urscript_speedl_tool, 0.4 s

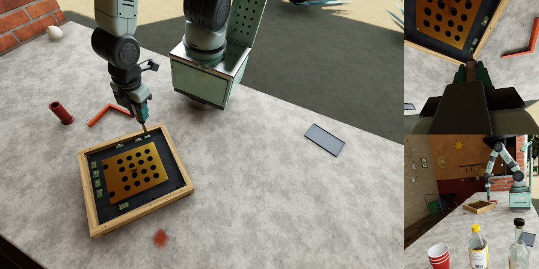R -169 462 370, 0 100 0, -89 0 47, 29. Camera 644, 5 84 54, 100 -6 0

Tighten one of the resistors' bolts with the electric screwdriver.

speedl(in_tool([0.000, -0.001, 0.005, 0.00, 0.00, 0.00]), a=5)
rq_move(255)
